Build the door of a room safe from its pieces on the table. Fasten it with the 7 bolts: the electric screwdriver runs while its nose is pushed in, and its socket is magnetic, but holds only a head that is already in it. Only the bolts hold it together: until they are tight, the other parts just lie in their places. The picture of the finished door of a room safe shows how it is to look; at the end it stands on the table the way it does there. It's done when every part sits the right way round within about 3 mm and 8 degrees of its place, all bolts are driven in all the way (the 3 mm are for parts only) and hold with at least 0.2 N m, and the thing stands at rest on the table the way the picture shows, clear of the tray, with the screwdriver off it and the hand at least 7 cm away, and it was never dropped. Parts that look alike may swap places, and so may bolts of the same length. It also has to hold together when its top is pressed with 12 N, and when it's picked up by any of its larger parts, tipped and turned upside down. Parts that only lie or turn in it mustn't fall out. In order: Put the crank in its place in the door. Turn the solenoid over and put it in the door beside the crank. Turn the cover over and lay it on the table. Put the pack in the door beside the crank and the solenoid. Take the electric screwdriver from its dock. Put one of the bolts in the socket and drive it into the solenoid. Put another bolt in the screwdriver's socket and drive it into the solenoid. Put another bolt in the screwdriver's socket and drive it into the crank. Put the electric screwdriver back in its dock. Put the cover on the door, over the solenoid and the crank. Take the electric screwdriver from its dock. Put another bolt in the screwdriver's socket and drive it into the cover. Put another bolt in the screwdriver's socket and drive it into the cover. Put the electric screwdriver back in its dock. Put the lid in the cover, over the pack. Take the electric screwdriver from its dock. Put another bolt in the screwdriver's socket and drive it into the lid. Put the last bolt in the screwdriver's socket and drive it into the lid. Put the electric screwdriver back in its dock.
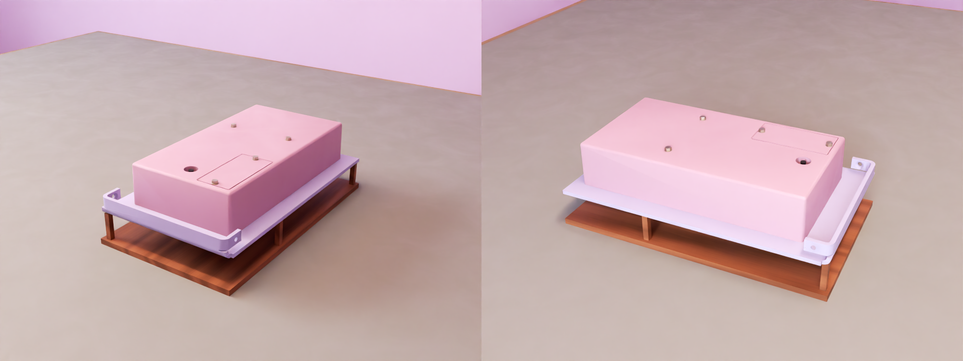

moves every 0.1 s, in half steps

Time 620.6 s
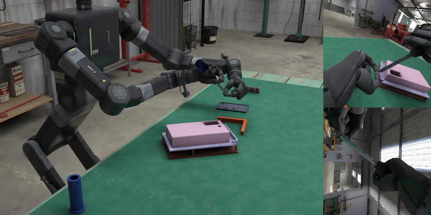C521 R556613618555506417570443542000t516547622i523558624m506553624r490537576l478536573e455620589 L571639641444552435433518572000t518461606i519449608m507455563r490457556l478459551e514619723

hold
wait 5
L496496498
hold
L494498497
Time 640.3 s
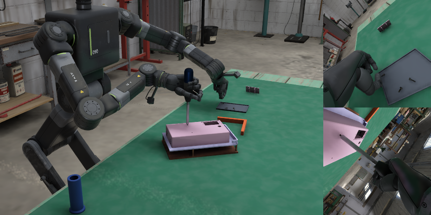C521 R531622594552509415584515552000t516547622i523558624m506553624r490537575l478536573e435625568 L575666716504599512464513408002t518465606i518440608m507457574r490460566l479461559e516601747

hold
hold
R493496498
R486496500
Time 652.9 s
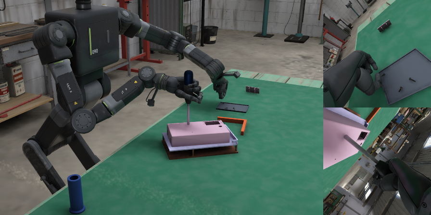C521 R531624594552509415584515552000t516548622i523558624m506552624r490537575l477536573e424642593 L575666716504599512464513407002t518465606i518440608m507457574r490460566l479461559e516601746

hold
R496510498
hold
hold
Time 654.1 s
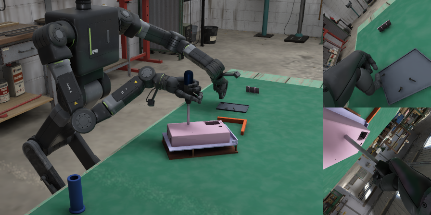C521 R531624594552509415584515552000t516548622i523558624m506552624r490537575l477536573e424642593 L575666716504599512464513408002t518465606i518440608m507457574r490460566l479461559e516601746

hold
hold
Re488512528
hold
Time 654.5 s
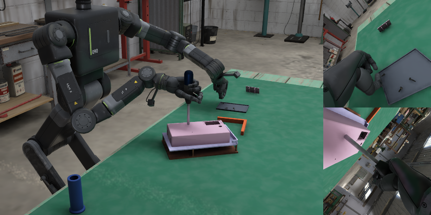C521 R531624594552509415584515552000t516548622i523558624m506552624r490538575l477536573e424643594 L575666716504599512464513408002t518465606i518440608m507457574r490460566l479461559e516601746

R497510500
hold
hold
hold
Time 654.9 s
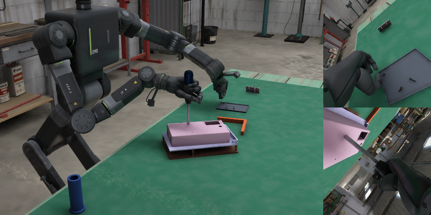C521 R531624594552509415584515552000t516548622i523558624m506552624r490538575l477536573e423644596 L575666716504599512464513407002t518465606i518440608m507457574r490460566l479461559e516601747

hold
hold
hold
hold
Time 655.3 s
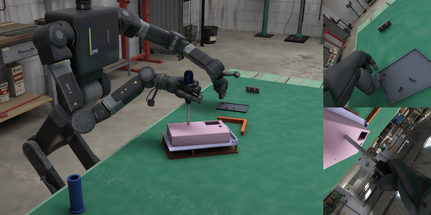C521 R531624594552509415584515552000t516548622i523558624m506552624r490538575l477536573e423644596 L575666716504599512464513407002t518465606i518440608m507457574r490460566l479461559e516601746

R496510498
hold
hold
hold
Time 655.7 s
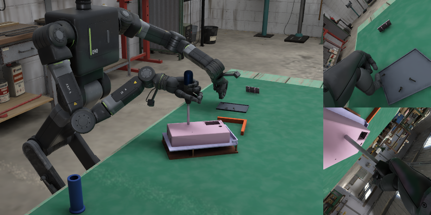C521 R531624594552509415584514552000t516548622i523558624m506552624r490538575l477536573e423644596 L575666716504599512464513407002t518465606i518440608m507457574r490460566l479461559e516601746

hold
hold
hold
hold
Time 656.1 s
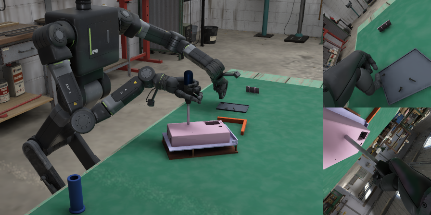C521 R531624594552509415584514552000t516548622i523558624m506552624r490538575l477536573e423644596 L575666716504599512464513407002t518465606i518440608m507457574r490460566l479461559e516601746

hold
hold
hold
hold
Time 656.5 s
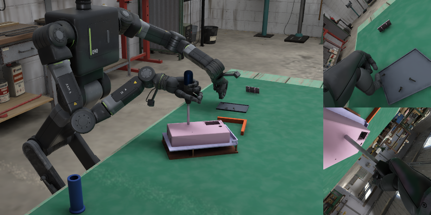C521 R531624594552509415584514552000t516548622i523558624m506552624r490538575l477536573e423644596 L575666716504599512464513408002t518465606i518440608m507457574r490460566l479461559e516601746

Re491506514
hold
R497502500
R497496500e505496485
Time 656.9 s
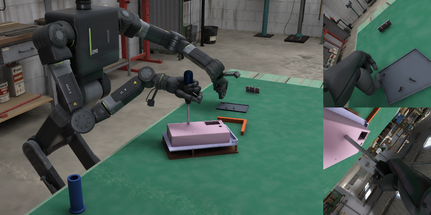C521 R531624594551509415584515552000t516549622i523558624m506552624r490538575l477536573e423644598 L575666716504599512464513407002t518465606i518440608m507457574r490460566l479461559e516601746

R497488500e509492475
R499486499
R499488499e509494483
hold
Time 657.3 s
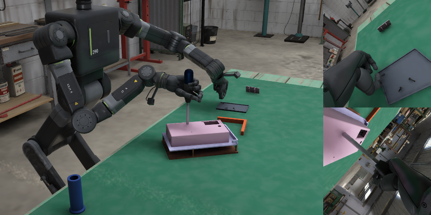C521 R531622594552508415584516552000t516548622i523558624m506552624r490538575l478536573e424643594 L575666716504599512464513408002t518465606i518440608m507457574r490460566l479461559e516601747

hold
hold
hold
hold
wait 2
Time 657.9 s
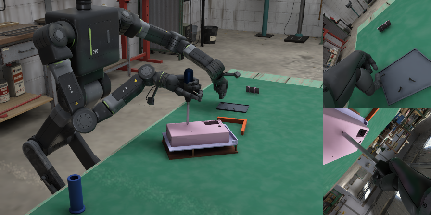C521 R531622594552508415584516552000t516548622i523558624m506552624r490538575l478536573e425643594 L575666716504599512464513407002t518465606i518440608m507457574r490460566l479461559e516601747

hold
hold
hold
hold
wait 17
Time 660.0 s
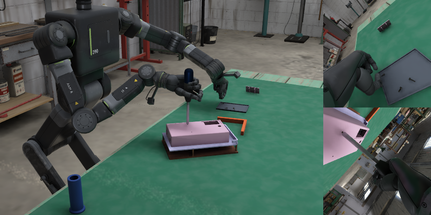C521 R531622594552508415584516552000t516548622i523558624m506552624r490538575l478536573e425643594 L575666716504599512464513408002t518465606i518440608m507457574r490460566l479461559e516601747

hold
hold
hold
hold
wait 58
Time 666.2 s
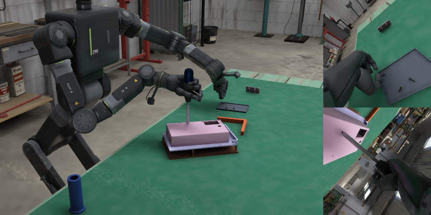C521 R531622594552508415584516552000t516548622i523558624m506552624r490538575l478536573e425643594 L575666716504599512464513408002t518465606i518440608m507457574r490460566l479461559e516601747

hold
hold
hold
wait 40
L496496496500502500500
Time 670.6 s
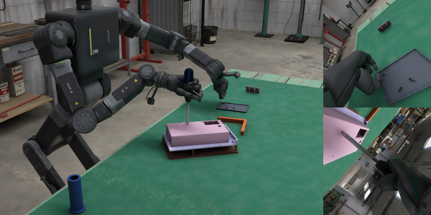C521 R531622594552508415584516552000t516548622i523558624m506552624r490538575l478536573e425643594 L575666716504599512464513408002t518465606i518440608m507457574r490460566l479461559e516601747

L490494487497504503500
L481492471494512506500
L470490451490520510500
L460488433484532515500
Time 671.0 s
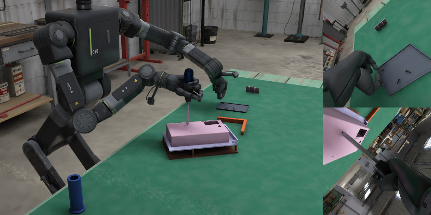C521 R531622594552508415584516552000t516548622i523558624m506552624r490538575l478536573e425643594 L572665711501600508457508410002t518465606i518440608m507457574r490460566l479461559e516601747

L451484417477542522500
L447482407473552526500
L446482403468558528500e500488508
L448484403467560529500
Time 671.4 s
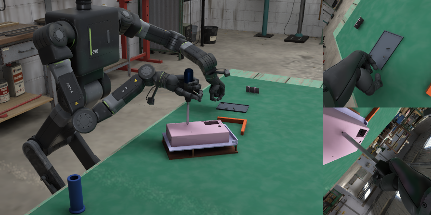C521 R531622594552508415584516552000t516548622i523558624m506552624r490538575l478536573e425643594 L564663695488599495434488426002t518465606i518440608m507457574r490460566l479461559e516600748

L453482404467562532500
L453482401467562532500
L454482403467562532500
L453484401465562530500
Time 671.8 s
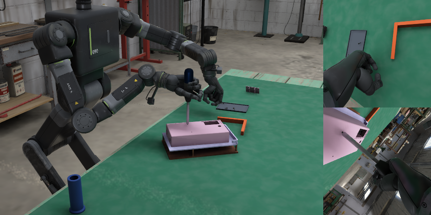C521 R531622594552508415584516552000t516548622i523558624m506552624r490538575l478536573e425643594 L553660674459590484416456469002t518465606i518440608m507457574r490460566l479461559e517600745

L454484400465560530500
L451486397468560530500
L450484396470558529500e520520431
L451484400471552525500
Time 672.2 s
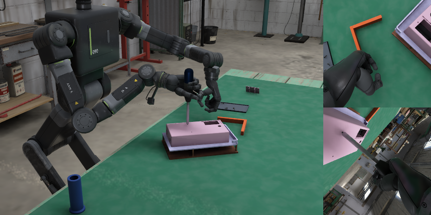C521 R531622594552508415584516552000t516548622i523558624m506552624r490538575l478536573e425643594 L544657654436576487423437514002t518465606i518440608m507457574r490460566l479461559e520604734

L455484410477542519500
L463488427484530515500
L471492450490518510500
L481496471494510506500
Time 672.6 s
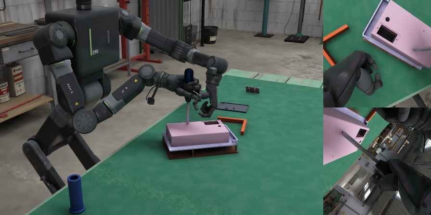C521 R531622594552508415584516552000t516548622i523558624m506552624r490538575l478536573e425643594 L537655640426567494436433538002t518465606i518440608m507457574r490460566l479461559e522608722

hold
hold
L497498500
hold
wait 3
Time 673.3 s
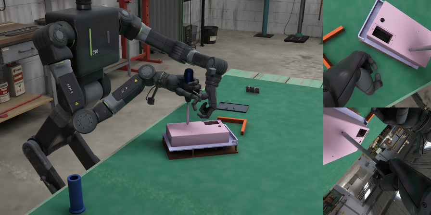C521 R531622594552508415584516552000t516548622i523558624m506552624r490538575l478536573e425643594 L535655638425566495438433541002t518465606i518440608m507457574r490460566l479461559e522608721

hold
hold
hold
hold
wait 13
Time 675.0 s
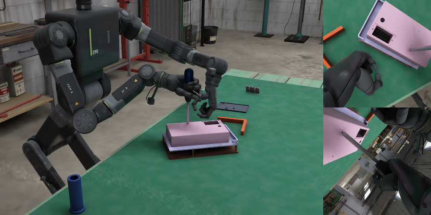C521 R531622594552508415584516552000t516548622i523558624m506552624r490538575l478536573e425643594 L535655638425566495438433541002t518465606i518440608m507457574r490460566l479461559e522608721

hold
hold
hold
hold
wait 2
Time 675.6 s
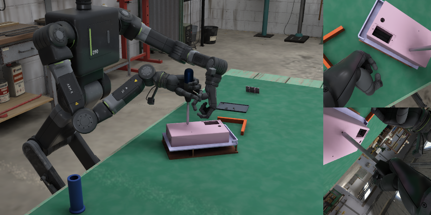C521 R531622594552508415584516552000t516548622i523558624m506552624r490538575l478536573e425643594 L535655638425566495438433541002t518465606i518440608m507457574r490460566l479461559e522608721

hold
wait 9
R497494500e502494487
Re505490479
R497492500e506490475
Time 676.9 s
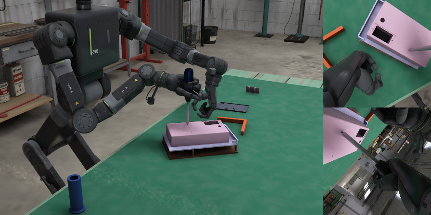C521 R531621594552507415584516552000t516548622i523558624m506552624r490538575l478536573e425642592 L536655638425566495438433541002t518465606i518440608m507457574r490460566l479461559e522608721

hold
R496494498503500500500
Re503496489
R497494497
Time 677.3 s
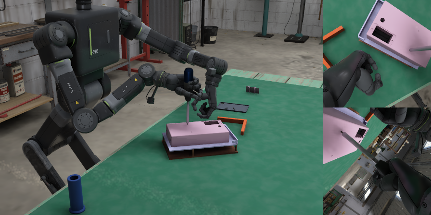C521 R531621594552508415584515552000t516548622i523558624m506552624r490538575l478536573e426641590 L535655638425566495438433541002t518465606i518440608m507457574r490460566l479461559e522608721

R497494497e506490478
R497494497e506490478
hold
hold
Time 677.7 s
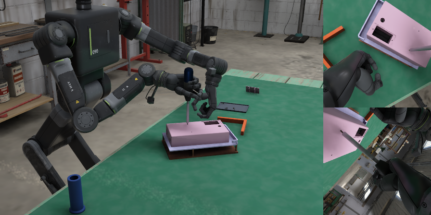C521 R531621593552508415584515552000t516549622i523558624m506552624r490538575l478536573e427639586 L535655638425566495438433541002t518465606i518440608m507457574r490460566l479461559e522608721

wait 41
Rt501509496
hold
hold
hold
hold
hold
hold
hold
hold
hold
hold
hold
hold
hold
hold
hold
hold
hold
Rt500509497
hold
Rt500509496
hold
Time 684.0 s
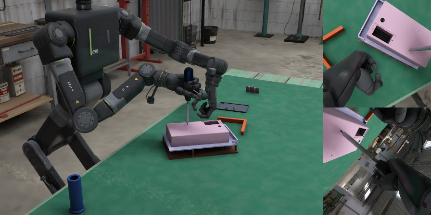C521 R531621593552508415584515552000t517549622i523559624m506552624r490538575l478536573e427639586 L535655638425566495438433541002t518465606i518440608m507457574r490460566l479461559e522608721

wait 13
R496496498
R497496497
hold
R497496497
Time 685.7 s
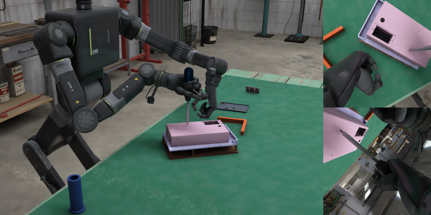C521 R531621593552508415584515552000t517549622i523559624m506552624r490538575l478536573e427639586 L535655638425566495438433541002t518465606i518440608m507457574r490460566l479461559e522608721

R497494497
hold
hold
hold
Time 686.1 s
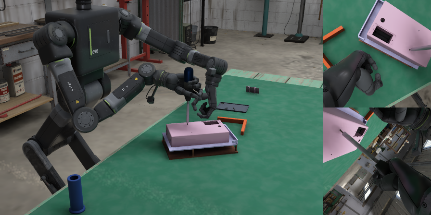C521 R531620593552508415584515552000t517549622i523559624m506552624r490538575l478536573e427639586 L535655638425566495438433541002t518465606i518440608m507457574r490460566l479461559e522608721

Rt500508497
hold
hold
hold
hold
hold
hold
hold
hold
hold
hold
hold
hold
hold
Rt500509496
hold
hold
hold
hold
hold
hold
hold
hold
hold
hold
hold
Rt499508496
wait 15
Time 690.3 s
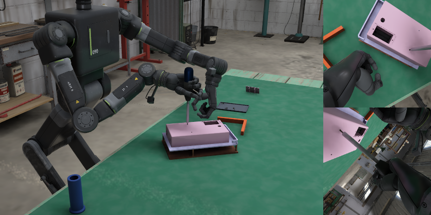C521 R531620593552508415584516552000t516549622i523558624m506552624r490538575l478536573e427639586 L535655638425566495438433541002t518465606i518440608m507457574r490460566l479461559e522608721

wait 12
Rt500508497
hold
hold
R496498498i500495498
hold
hold
R499498499i499496499
R497498497
hold
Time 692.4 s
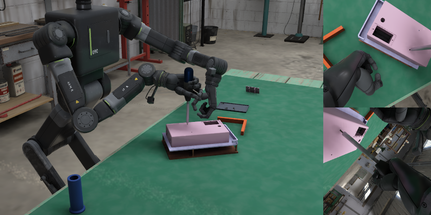C521 R531621593552508415584515552000t516549622i523558624m506552624r490538575l478536573e427639586 L535655638425566495438433541002t518465606i518440608m507457574r490460566l479461559e522608721

R496496496t500508496
hold
R496496496
R497496497
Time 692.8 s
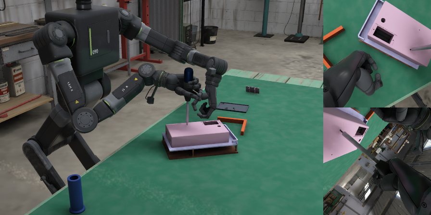C521 R531621592552508415584516552000t517549622i523558624m506552624r490538575l478536573e427639585 L535655638425566495438433541002t518465606i518440608m507457574r490460566l479461559e522608721

R497496497
hold
R497496497
hold
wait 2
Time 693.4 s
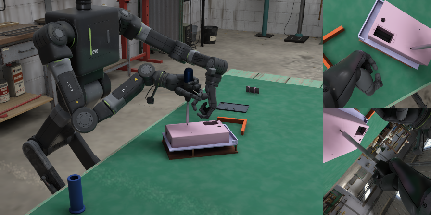C521 R531621592552508415584516552000t517549622i523558624m506552624r490538575l478536573e427639585 L535655638425566495438433541002t518465606i518440608m507457574r490460566l479461559e522608721

hold
hold
hold
R497498500
hold
hold
hold
hold
Rt500508497
hold
hold
Ri499495498
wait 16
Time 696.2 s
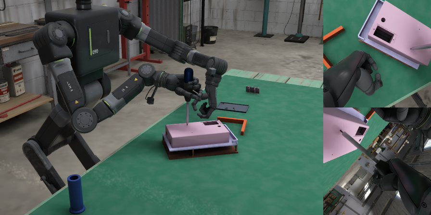C521 R531621592552508415584516552000t516549622i523558624m506552624r490538575l478536573e427639585 L535655638425566495438433541002t518465606i518440608m507457574r490460566l479461559e522608721

hold
hold
hold
hold
hold
hold
hold
hold
hold
hold
hold
hold
Rt501509496
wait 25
Rt500509496
hold
hold
hold
Ri499496499
hold
hold
Rt500508496
hold
Ri500495498
hold
hold
Ri499496499
hold
hold
Ri499495499
hold
hold
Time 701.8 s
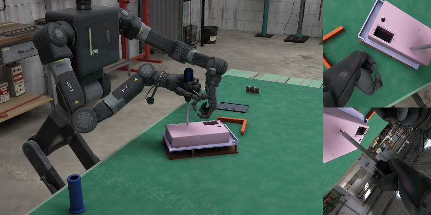C521 R531621592552508415584516552000t517549622i523558625m506552624r490538575l478536573e427639585 L535655638425566495438433541002t518465606i518440608m507457574r490460566l479461559e522608721

hold
hold
hold
hold
hold
hold
hold
hold
Rt500508497
hold
hold
hold
hold
hold
hold
Ri499495498
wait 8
R497496500
R497496500500500500500
R497494503
R497494503499500499500
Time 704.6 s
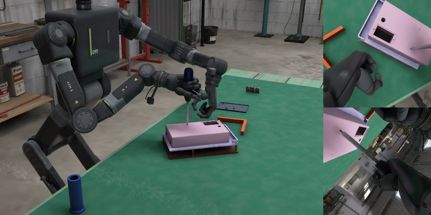C521 R531620592552507415584516552000t517549622i523558624m506552624r490538575l478536573e427639585 L535655638425566495438433541002t518465606i518440608m507457574r490460566l479461559e522608721

R497494503499500499500
R496496504497500500500
R496496504
R497496503499500499500
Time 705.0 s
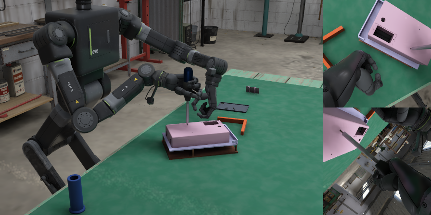C521 R531620593552505415584517552000t517549622i523558624m506552624r490538575l478536573e427639585 L535655638425566495438433541002t518465606i518440608m507457574r490460566l479461559e522608721

R499496501499500499500
hold
R496496501500500500500
hold
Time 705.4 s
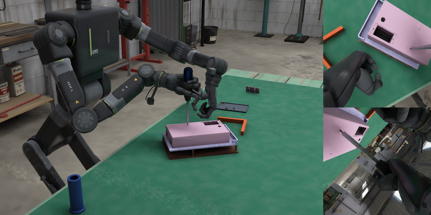C521 R531620593552504415584517552000t517549622i523558624m506552624r490538575l478536573e427639585 L535655638425566495438433541002t518465606i518440608m507457574r490460566l479461559e522608721

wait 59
R497498500
hold
R499500501
hold
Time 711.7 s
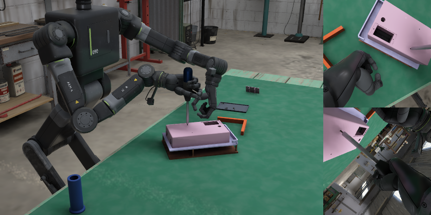C521 R531620593552504415584517552000t517549622i523558624m506552624r490538575l478536573e426640586 L535655638425566495438433541002t518465606i518440608m507457574r490460566l479461559e522608721

R497500500
hold
R497500500
hold
R497500500
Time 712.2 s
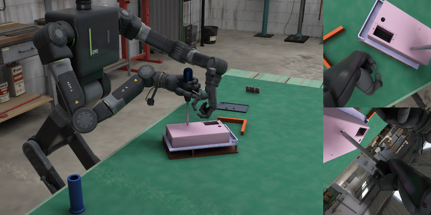C521 R531621593552503415584517552000t517549622i523558624m506552624r490538575l478536573e426640586 L535655638425566495438433541002t518465606i518440608m507457574r490460566l479461559e522608721

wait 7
R497498500
hold
hold
hold
hold
Re489514529
hold
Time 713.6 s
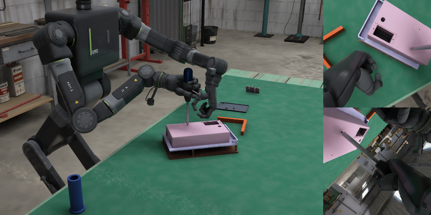C521 R531621593552504415584517552000t517549622i523558624m506552624r490538575l478536573e426640587 L535655638425566495438433541002t518465606i518440608m507457574r490460566l479461559e522608721

hold
hold
hold
hold
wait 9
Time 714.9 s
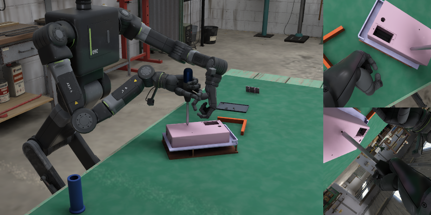C521 R531621593552504415584517552000t517549622i523558624m506552624r490538575l478536573e425641589 L535655638425566495438433541002t518465606i518440608m507457574r490460566l479461559e522608721

hold
hold
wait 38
R497498497
R497502497
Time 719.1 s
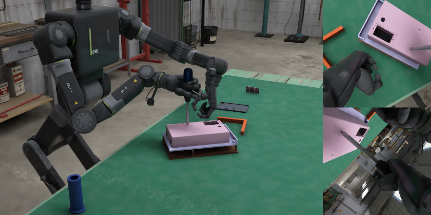C521 R531621593552504415584516552000t517549622i523558624m506552624r490538575l478536573e425641589 L535655638425566495438433541002t518465606i518440608m507457574r490460566l479461559e522608721

R497506497
hold
R499506499
hold
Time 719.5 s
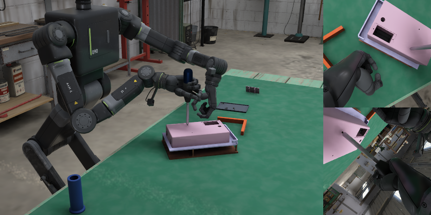C521 R531621593552504415584516552000t517549622i523558624m506552624r490538575l478536573e425641589 L535655638425566495438433541002t518465606i518440608m507457574r490460566l479461559e522608721

R499506499
hold
hold
hold
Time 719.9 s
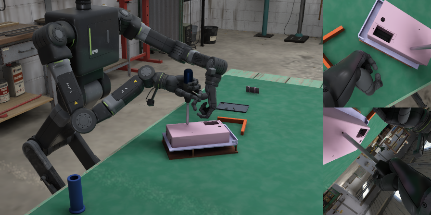C521 R531622593552505415584516552000t517549622i523558624m506552624r490538575l478536573e425641589 L535655638425566495438433541002t518465606i518440608m507457574r490460566l479461559e522608721

hold
R499506499
Rt499509496
hold
